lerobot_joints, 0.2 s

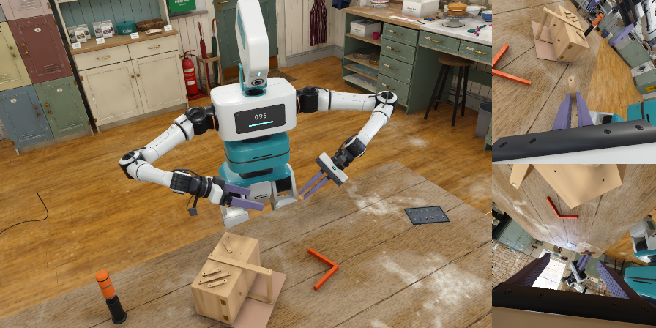R joints 65 62 -59 102 -49 66 -74, 453 -125 1043, 0 87 -49, -97 -11 -21, 118. L joints 84 69 -98 122 -57 43 -2, 368 92 945, 0 -78 -62, -56 -52 65, 12. Torso joints 352. Base. Camera 1455 -338 1854, -82 16 -55, 25 97 -8
{"right_j1.pos": 65.0, "right_j2.pos": 61.7, "right_j3.pos": -58.8, "right_j4.pos": 101.6, "right_j5.pos": -49.2, "right_j6.pos": 66.0, "right_j7.pos": -74.2, "right_grip.pos": 92, "left_j1.pos": 84.1, "left_j2.pos": 68.8, "left_j3.pos": -97.6, "left_j4.pos": 122.2, "left_j5.pos": -56.8, "left_j6.pos": 43.0, "left_j7.pos": -1.7, "left_grip.pos": 10, "t1.pos": 352.3, "forward.pos": 0.0, "left.pos": 0.0, "turn_left.pos": 0.0}

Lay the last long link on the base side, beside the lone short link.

{"right_j1.pos": 58.8, "right_j2.pos": 61.9, "right_j3.pos": -55.3, "right_j4.pos": 102.9, "right_j5.pos": -41.3, "right_j6.pos": 61.5, "right_j7.pos": -80.5, "right_grip.pos": 97, "left_j1.pos": 79.4, "left_j2.pos": 68.0, "left_j3.pos": -93.2, "left_j4.pos": 118.9, "left_j5.pos": -44.9, "left_j6.pos": 40.8, "left_j7.pos": -8.6, "left_grip.pos": 0, "t1.pos": 351.8, "forward.pos": -0.1, "left.pos": 0.0, "turn_left.pos": 0.0}
